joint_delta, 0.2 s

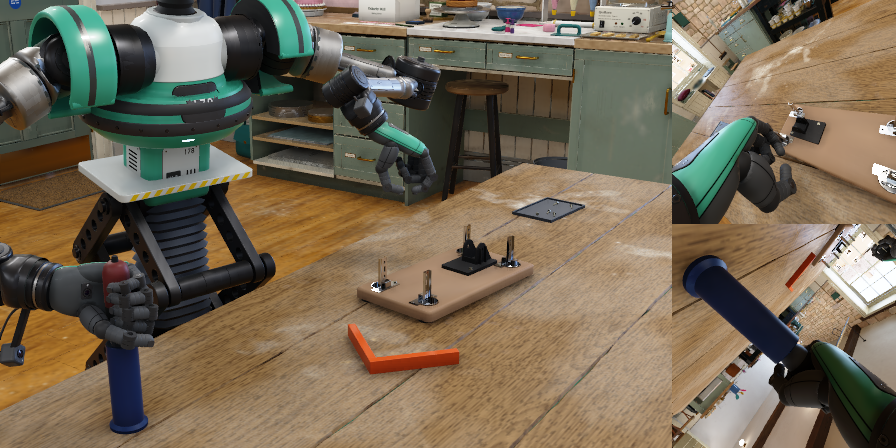R joints 25 66 -26 82 -20 33 -15, 629 -390 153, 100 0 -4, -1 99 -16, 0, tips 35 62 105, 20 37 72, 5 36 71, -9 32 68, -22 31 66. L joints 57 63 -58 139 38 -115 117, 399 246 144, 7 -4 -100, -55 -83 -1, 4, tips 18 -33 106, 18 -61 108, 7 -43 74, -10 -40 66, -21 -39 59. Torso joints 227. Base. Camera 1527 -820 594, -74 60 -31, 63 78 -1

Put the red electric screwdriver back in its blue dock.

R502500498501499496503533t489449521i503540553m499537548r497523541l499512524 L500500500499500501499500t500500500i500500500m500500500r500500500l500500500 B500500500
